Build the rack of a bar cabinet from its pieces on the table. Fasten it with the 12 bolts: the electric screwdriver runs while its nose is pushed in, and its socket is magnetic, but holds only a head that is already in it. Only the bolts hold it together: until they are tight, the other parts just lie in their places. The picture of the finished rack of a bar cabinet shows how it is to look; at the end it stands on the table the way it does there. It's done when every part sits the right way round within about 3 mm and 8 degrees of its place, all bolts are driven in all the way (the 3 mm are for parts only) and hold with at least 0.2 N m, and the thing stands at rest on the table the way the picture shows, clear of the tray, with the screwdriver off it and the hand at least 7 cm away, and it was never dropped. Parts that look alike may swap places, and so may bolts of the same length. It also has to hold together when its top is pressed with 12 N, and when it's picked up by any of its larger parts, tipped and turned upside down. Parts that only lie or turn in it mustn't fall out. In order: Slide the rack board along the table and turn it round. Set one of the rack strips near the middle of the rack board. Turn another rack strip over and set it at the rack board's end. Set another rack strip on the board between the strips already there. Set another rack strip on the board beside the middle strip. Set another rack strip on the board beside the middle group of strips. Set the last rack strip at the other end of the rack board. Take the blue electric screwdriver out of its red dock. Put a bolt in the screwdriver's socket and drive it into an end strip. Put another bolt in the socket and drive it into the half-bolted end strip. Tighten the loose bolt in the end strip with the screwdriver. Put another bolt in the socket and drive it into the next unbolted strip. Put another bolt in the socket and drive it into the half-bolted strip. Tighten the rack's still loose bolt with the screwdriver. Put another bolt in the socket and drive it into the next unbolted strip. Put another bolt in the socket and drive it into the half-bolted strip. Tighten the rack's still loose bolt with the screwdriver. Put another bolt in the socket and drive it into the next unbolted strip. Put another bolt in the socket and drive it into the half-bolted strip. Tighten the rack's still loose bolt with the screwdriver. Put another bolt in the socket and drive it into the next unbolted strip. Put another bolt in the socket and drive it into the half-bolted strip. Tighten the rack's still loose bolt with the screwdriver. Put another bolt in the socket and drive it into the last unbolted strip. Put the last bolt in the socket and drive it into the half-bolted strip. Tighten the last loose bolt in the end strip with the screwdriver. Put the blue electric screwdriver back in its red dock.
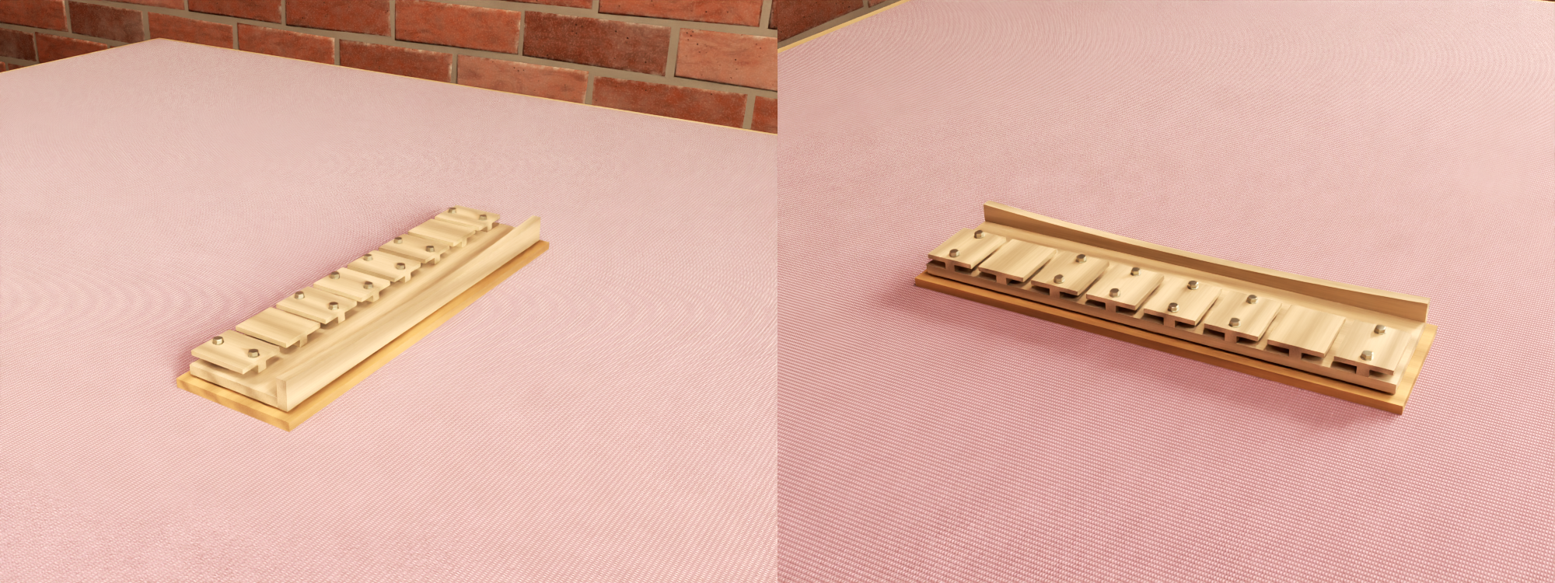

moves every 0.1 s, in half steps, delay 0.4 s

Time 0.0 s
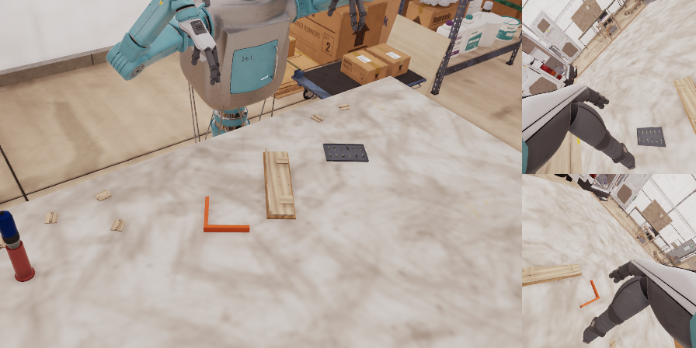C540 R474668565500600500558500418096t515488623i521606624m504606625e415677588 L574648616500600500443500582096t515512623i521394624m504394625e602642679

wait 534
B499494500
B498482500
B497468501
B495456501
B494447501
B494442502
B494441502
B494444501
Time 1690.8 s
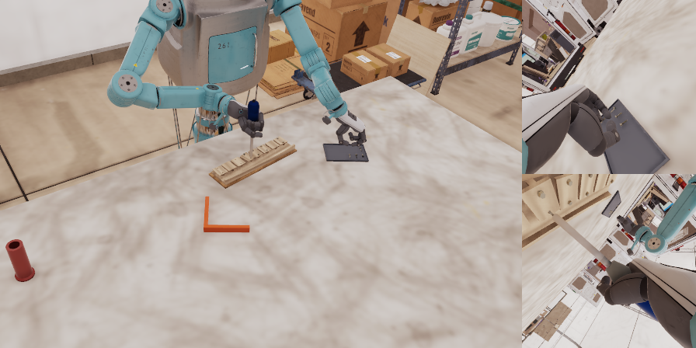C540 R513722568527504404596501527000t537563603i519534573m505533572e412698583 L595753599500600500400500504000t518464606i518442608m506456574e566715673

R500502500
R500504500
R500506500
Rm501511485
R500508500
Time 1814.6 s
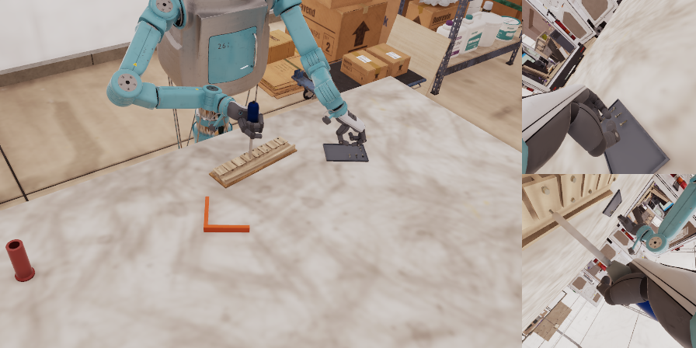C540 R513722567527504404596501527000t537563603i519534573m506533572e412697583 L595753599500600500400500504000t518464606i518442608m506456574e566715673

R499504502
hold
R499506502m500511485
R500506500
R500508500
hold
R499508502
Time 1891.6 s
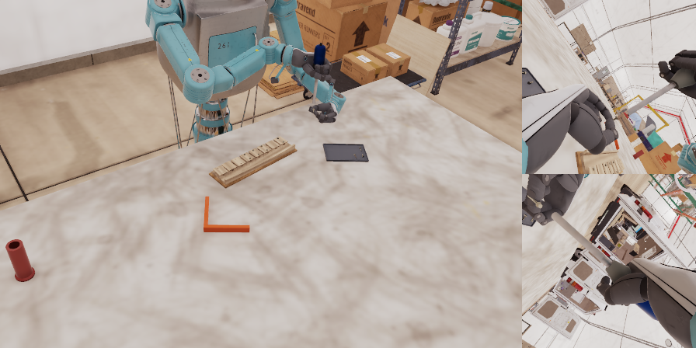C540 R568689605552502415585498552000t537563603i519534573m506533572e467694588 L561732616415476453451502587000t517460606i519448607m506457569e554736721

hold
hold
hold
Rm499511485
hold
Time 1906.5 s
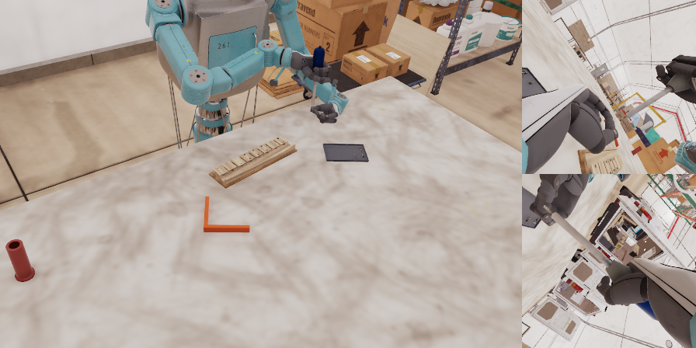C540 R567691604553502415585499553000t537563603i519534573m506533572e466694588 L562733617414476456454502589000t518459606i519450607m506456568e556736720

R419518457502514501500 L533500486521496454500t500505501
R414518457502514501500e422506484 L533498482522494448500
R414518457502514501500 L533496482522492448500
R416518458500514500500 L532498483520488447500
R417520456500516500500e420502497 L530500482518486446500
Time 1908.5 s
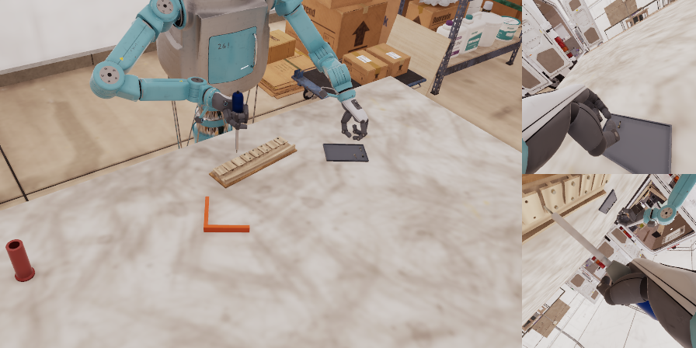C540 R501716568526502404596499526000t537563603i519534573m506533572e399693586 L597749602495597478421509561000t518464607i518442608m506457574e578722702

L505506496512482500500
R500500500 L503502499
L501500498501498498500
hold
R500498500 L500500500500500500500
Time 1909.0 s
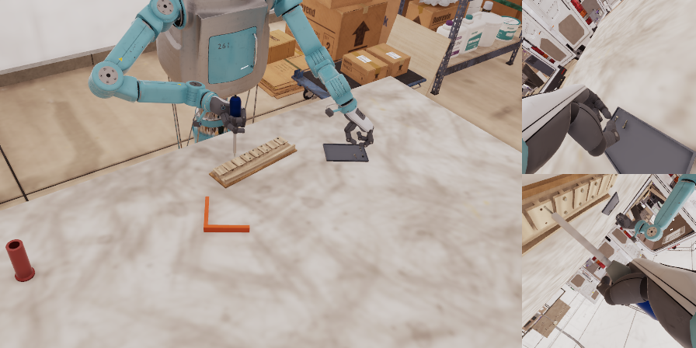C540 R499719568526502404596499526000t537563603i519534573m506533572e397694588 L602753600499600499405500532000t518464607i518442608m506457574e572717682

hold
Rm499511485
hold
hold
Rm500511485
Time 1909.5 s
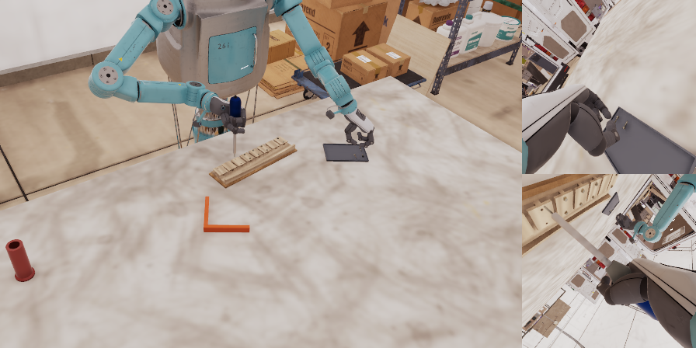C540 R499719568526502404596499526000t537563603i519534573m506533572e397694588 L602753600500600500405500530000t518464607i518442608m506457574e571716680

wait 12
Rm501511486
hold
hold
hold
hold
hold
Rm500511485
hold
hold
hold
hold
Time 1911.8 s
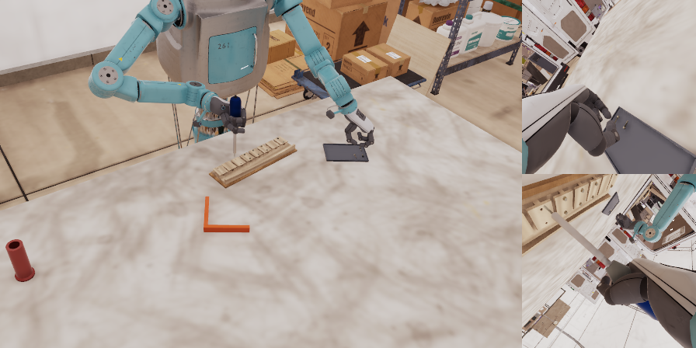C540 R499719568526502404596499526000t537563603i519534573m506533572e397694588 L602753600500600500405500530000t518464607i518442608m506457574e571716680

hold
hold
Rm499511485
hold
Ri503512483
hold
hold
Rm500511485
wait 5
Ri502512483
hold
hold
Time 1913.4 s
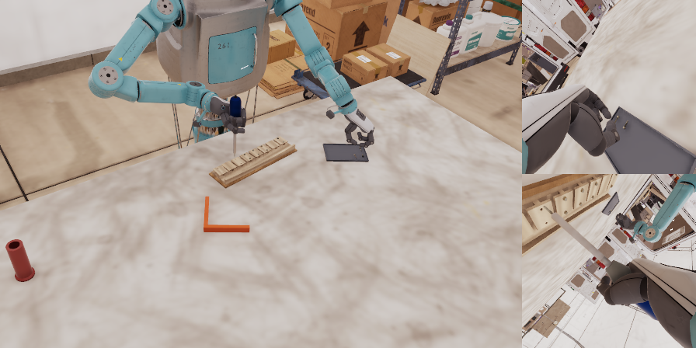C540 R499719568526502404596499526000t537563603i520534573m505533572e397694588 L602753600500600500405500530000t518464607i518442608m506457574e571716680

Rm501511485
hold
hold
hold
Rm500511485
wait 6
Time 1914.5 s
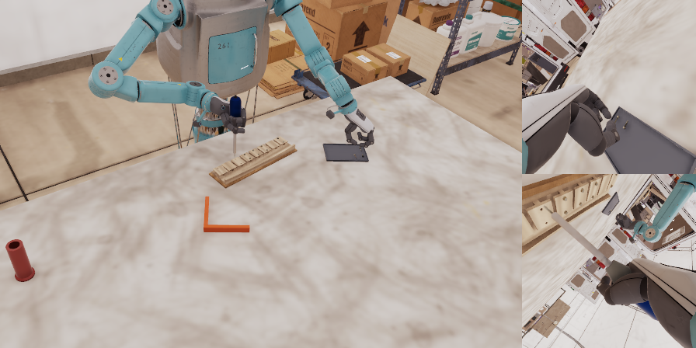C540 R499719568526502404596499526000t537563603i519534573m506533572e397694588 L602753600500600500405500530000t518464607i518442608m506457574e571716680

hold
hold
hold
Rm499511485
hold
hold
hold
hold
Rm500511485
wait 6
Rm501511485
hold
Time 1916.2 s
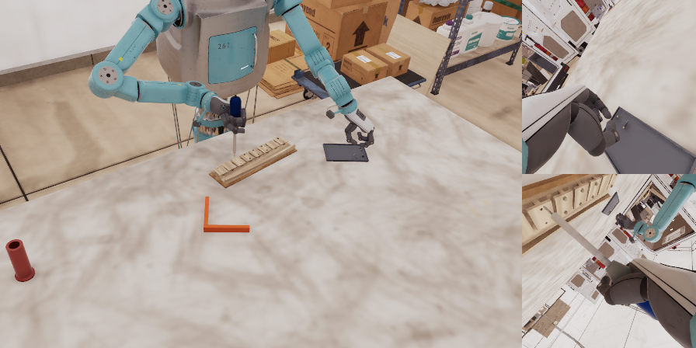C540 R499719568526502404596499526000t537563603i519534573m505533572e397694588 L602753600500600500405500530000t518464607i518442608m506457574e571716680

hold
hold
Rm500511485
hold
hold
hold
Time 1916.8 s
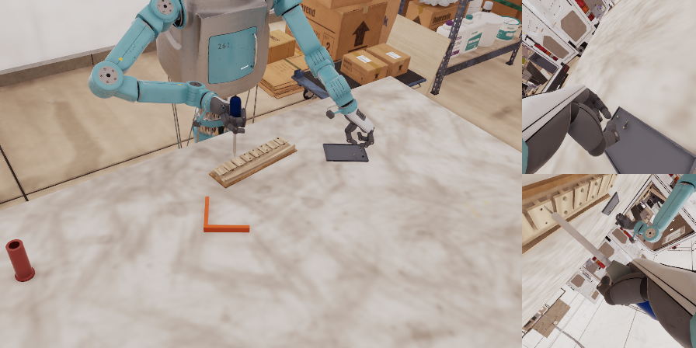C540 R499719568526502404596499526000t537563603i519534573m506533572e397694588 L602753600500600500405500530000t518464607i518442608m506457574e571716680

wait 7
Rm499511485
hold
hold
Rm500511485
hold
hold
hold
hold
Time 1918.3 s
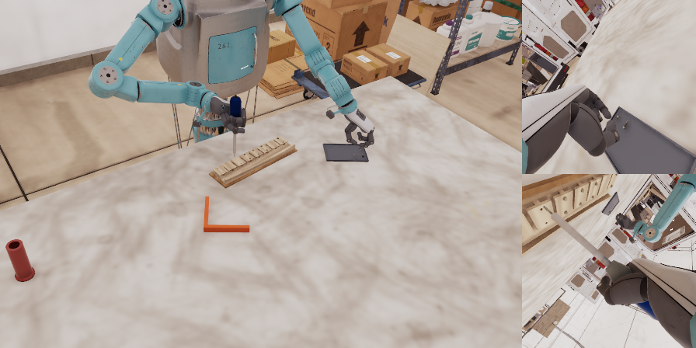C540 R499719568526502404596499526000t537563603i519534573m505533572e397694588 L602753600500600500405500530000t518464607i518442608m506457574e571716680

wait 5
R504500493
R508500486
R506500490m501511485
R502502497
hold
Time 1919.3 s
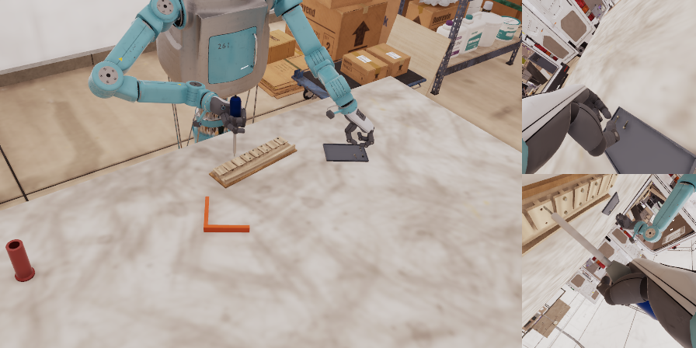C540 R499719568526502404596499526000t537563603i519534573m505533572e397694588 L602753600500600500405500530000t518464607i518442608m506457574e571716680

R500502500m500511485
R500502500
R500502500
R499502502
R499502502
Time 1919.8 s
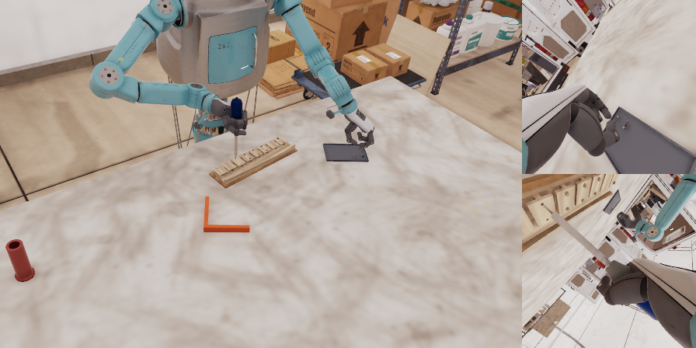C540 R500719566526502404596499526000t537563603i519534573m506533572e398694587 L602753600500600500405500530000t518464607i518442608m506457574e571716680

R500502500
R500502500
R500502500
R500502500
hold
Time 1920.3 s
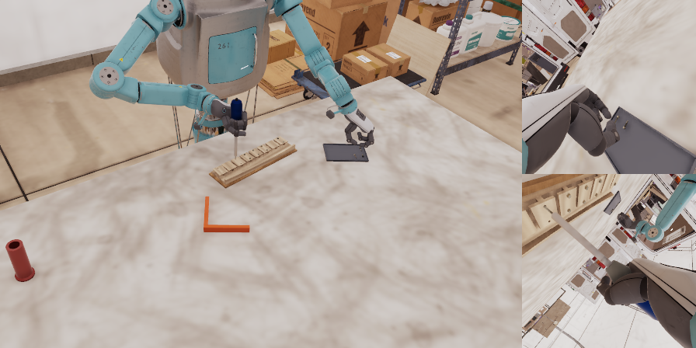C540 R500720566526502404596499526000t537563603i519534573m506533572e398694587 L602753600500600500405500530000t518464607i518442608m506457574e571716680

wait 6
Rm499511485
hold
hold
Ri503512483m500511485
hold
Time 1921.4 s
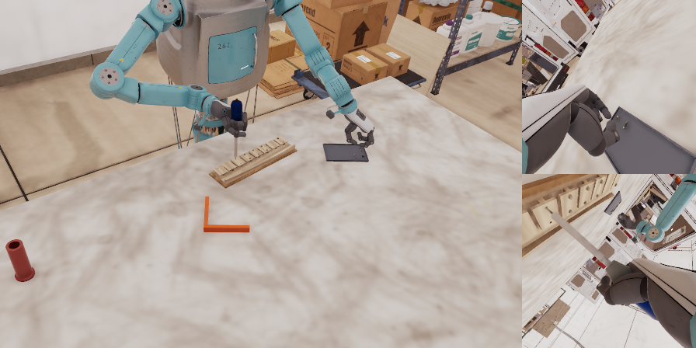C540 R500721566526502404596499526000t537563603i519534573m506533572e398695587 L602753600500600500405500530000t518464607i518442608m506457574e571716680

hold
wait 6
Ri502512483
hold
hold
hold
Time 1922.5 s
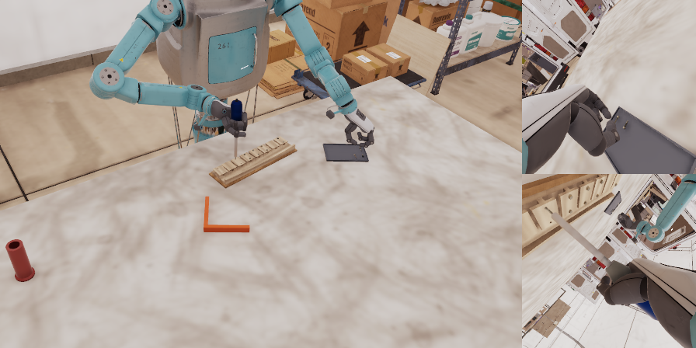C540 R500721566526502404596499526000t537563603i519534573m505533572e398694587 L602753600500600500405500530000t518464607i518442608m506457574e571716680

hold
Rm501511485
hold
hold
Rm500511485
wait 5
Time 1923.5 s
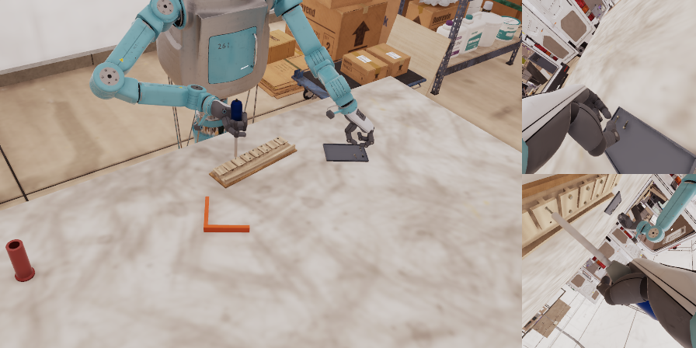C540 R500721566526502404596499526000t537563603i519534573m506533572e398695587 L602753600500600500405500530000t518464607i518442608m506457574e571716680

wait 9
Rm499511485
hold
hold
hold
Rm500511485
hold
hold
hold
hold
hold
hold
hold
Rm501511485
hold
hold
hold
Rm500511485
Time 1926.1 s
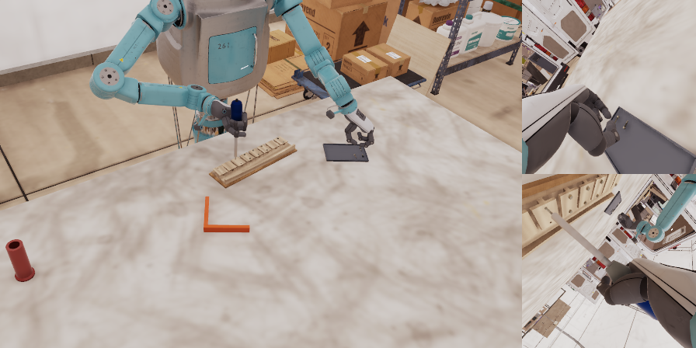C540 R500721566526502404596499526000t537563603i519534573m505533572e398695587 L602753600500600500405500530000t518464607i518442608m506457574e571716680

hold
hold
hold
hold
hold
hold
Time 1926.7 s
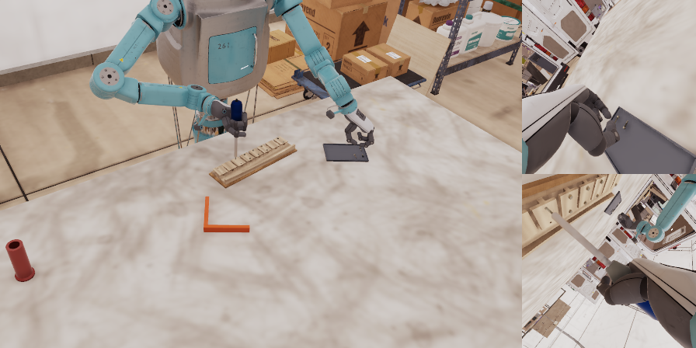C540 R500721566526502404596499526000t537563603i519534573m506533572e398694587 L602753600500600500405500530000t518464607i518442608m506457574e571716680

hold
hold
hold
hold
hold
Rm499511485
hold
hold
hold
Rm500511485
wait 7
Rm501511485
hold
hold
hold
R501500503m500511485
R501502503
hold
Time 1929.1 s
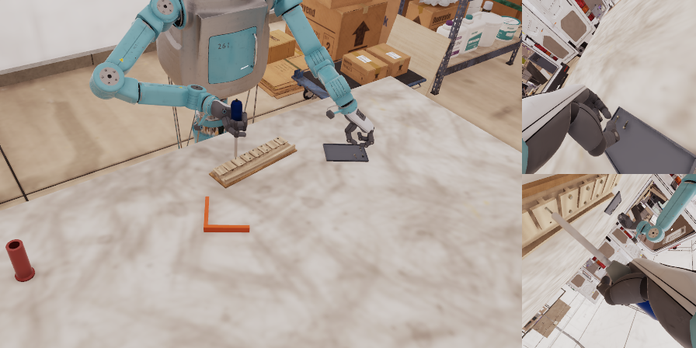C540 R500721566526502404596499526000t537563603i519534573m506533572e398695587 L602753600500600500405500530000t518464607i518442608m506457574e571716680

R500502500
hold
R502502501
R500502500
hold
R497502501
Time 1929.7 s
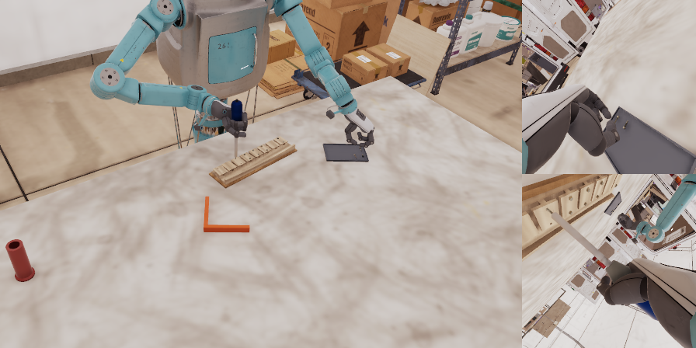C540 R500721566526502404596499526000t537563603i519534573m506533572e398695587 L602753600500600500405500530000t518464607i518442608m506457574e571716680

R499502502
R500502500
hold
R500504500
Rm499511485
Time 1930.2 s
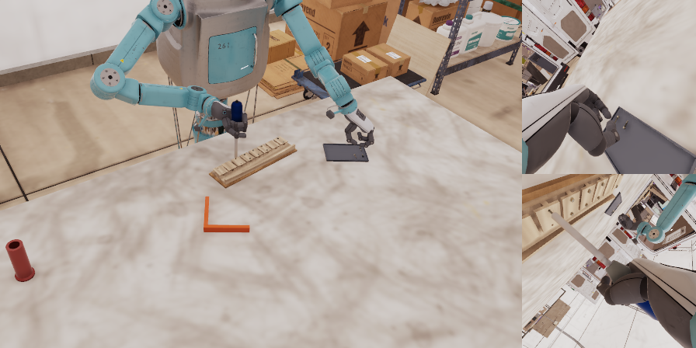C540 R500722566526502404596499526000t537563603i519534573m506533572e399695588 L602753600500600500405500530000t518464607i518442608m506457574e571716680

R500506500
R500508500
Rm500511485
hold
R499508502i503512483
hold
R499508502
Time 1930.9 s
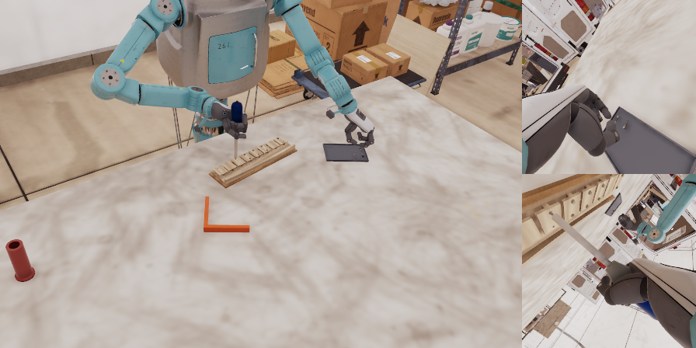C540 R501723566526503404596499526000t537563603i519534573m505533572e399695588 L602753600500600500405500530000t518464607i518442608m506457574e571716680

Rm501511485
hold
hold
hold
hold
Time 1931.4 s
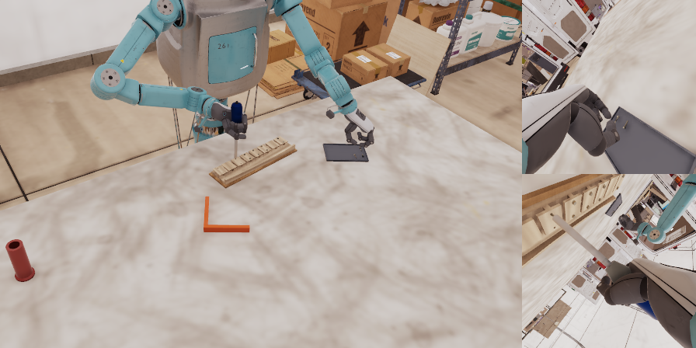C540 R500723566526503404596499526000t537563603i519534573m505533572e399696588 L602753600500600500405500530000t518464607i518442608m506457574e571716680

hold
hold
hold
hold
hold
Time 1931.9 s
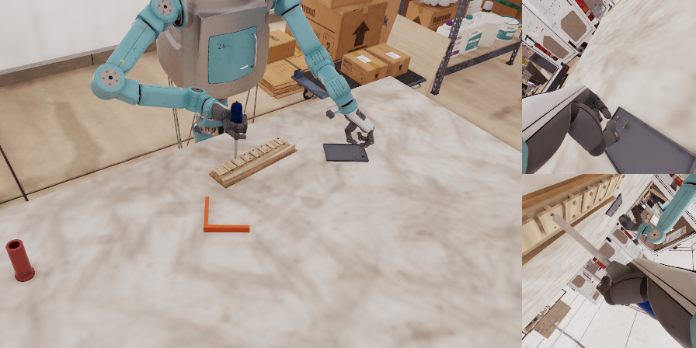C540 R500723566526503404596499526000t537563603i520534573m506533572e399696588 L602753600500600500405500530000t518464607i518442608m506457574e571716680

R501502503
R501500503
hold
hold
hold
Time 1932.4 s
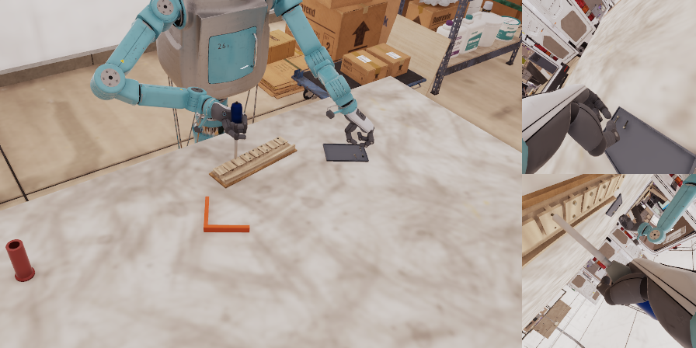C540 R500723566526503404596499526000t537563603i520534573m506533572e399696588 L602753600500600500405500530000t518464607i518442608m506457574e571716680

hold
hold
Rm500511485
hold
hold
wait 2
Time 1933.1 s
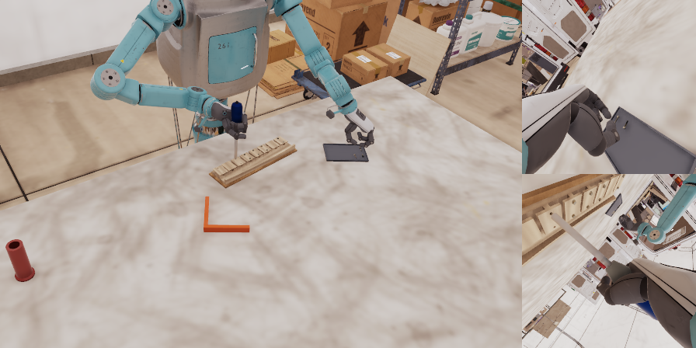C540 R501723566526502404596499526000t537563603i520534573m506533572e399696588 L602753600500600500405500530000t518464607i518442608m506457574e571716680

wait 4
R502502501
R502500501502500501500
R503500502501500503500
R509500505499500506500
R515500506496500511500i502512483
R521500507496500516500e527498488
R526500507496500520500
R529502509495500525500
R531504510494500527500
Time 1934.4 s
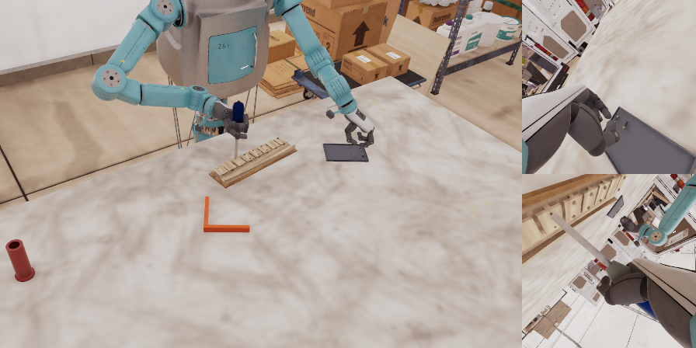C540 R502723567526503404596503526000t537563603i520534573m505533572e400696587 L602753600500600500405500530000t518464607i518442608m506457574e571716680

R532504509494500527500
R532506509493500528500
R531508510493500528500
R529508509495502525500
R524504506497502521500
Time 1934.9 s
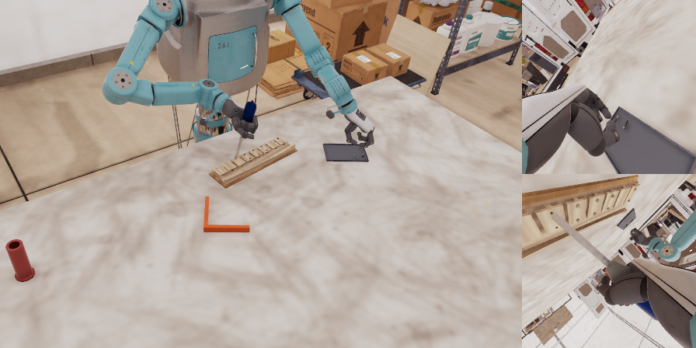C540 R509723569526502404593525526000t537563603i519534573m505533572e408696584 L602753600500600500405500530000t518464607i518442608m506457574e571716680

R519500503497500517500
R510496503
R500492500503500499500
R489486496506500490500
R481482494505500482500
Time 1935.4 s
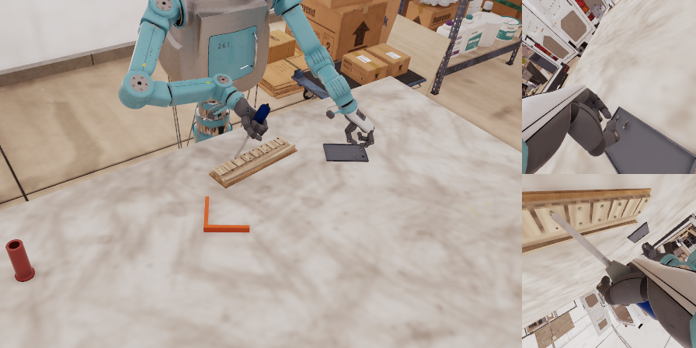C540 R516725571525502403585547523000t537563603i519534573m506533572e421697581 L602753600500600500405500530000t518464607i518442608m506457574e571716680

R472482493506500476500e456492505
R465484492509500471500
R462486490510500469500
R460488489509500468500
R462490490509500468500
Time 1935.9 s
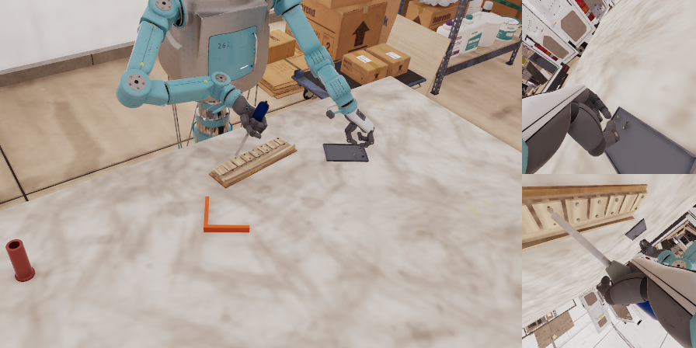C540 R514722570526502403588540524000t537563603i519534573m506533572e419696581 L602753600500600500405500530000t518464607i518442608m506457574e571716680

R465494492508500473500
R472496493506500476500
R480498496505500482500
R488498498504500489500
R492500498
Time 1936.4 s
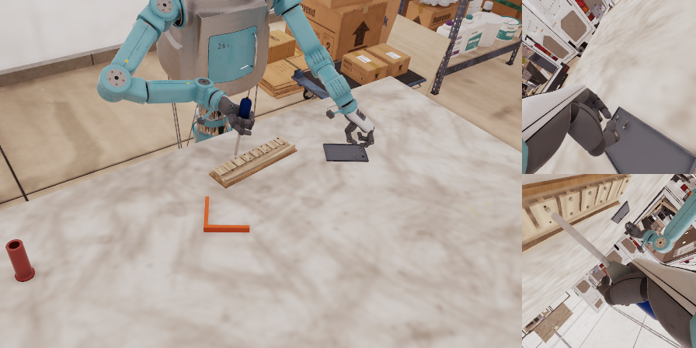C540 R504719567526503404596512526000t537563603i519534573m506533572e404695585 L602753600500600500405500530000t518464607i518442608m506457574e571716680

R497500498501502498500
hold
hold
hold
hold
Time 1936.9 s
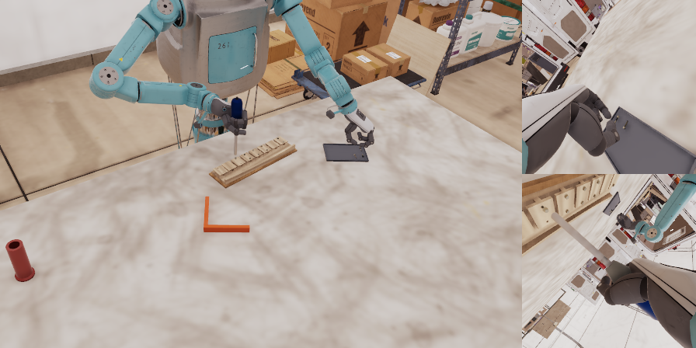C540 R500719566527503404596500527000t537563603i519534573m506533572e398694588 L602753600500600500405500530000t518464607i518442608m506457574e571716680

hold
hold
hold
hold
hold
hold
hold
hold
Ri503512483
hold
hold
hold
hold
Rm499511485
hold
hold
hold
Rm500511485
hold
hold
hold
Ri502512483
hold
hold
hold
hold
hold
Rm501511485
hold
hold
hold
Rm500511485
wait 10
Rm499511485
hold
hold
hold
Rm500511485
hold
hold
hold
hold
hold
hold
hold
Rm501511485
hold
hold
hold
hold
Rm500511485
hold
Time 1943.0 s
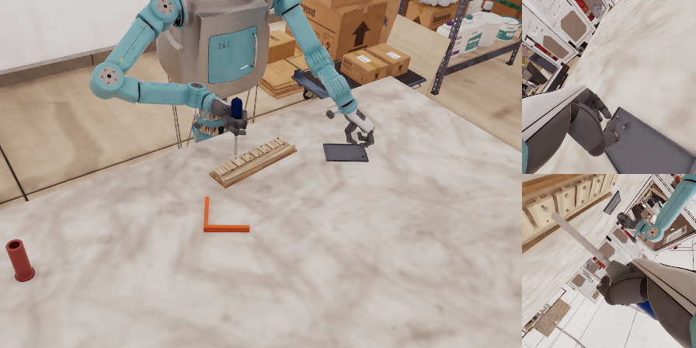C540 R500719566526502403597499526000t537563603i519534573m505533572e398695588 L602753600500600500405500530000t518464607i518442608m506457574e571716680

hold
hold
hold
hold
hold
hold
hold
hold
hold
Rm499511485
hold
hold
hold
Rm500511485
hold
hold
hold
hold
hold
hold
hold
Rm501511485
hold
hold
hold
hold
Rm500511485
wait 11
Rm499511485
hold
hold
hold
Rm500511485
hold
hold
hold
hold
hold
hold
hold
Rm501511485
hold
L498506499500498500500
L497512496500496500500
L498520492500490500500
Rm500511485 L499528490500486500500
L499534490500486500500
L499534493500488500500
L500526496500492500500
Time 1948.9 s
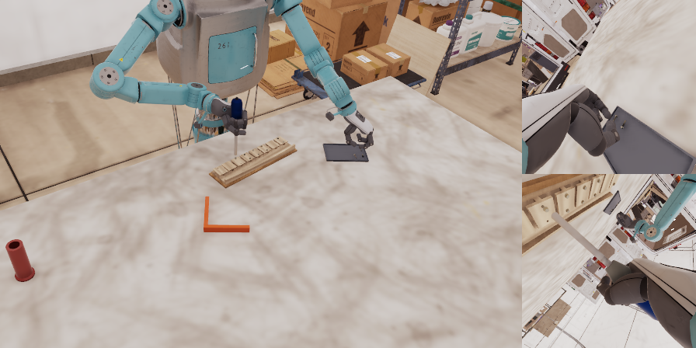C540 R500719566526502403597499526000t537563603i519534573m506533572e398695588 L602755599500600500404500528000t518464607i518442608m506457574e571716679

L501520498500494500500
L501514498
L500510500
L500506500
L497506501
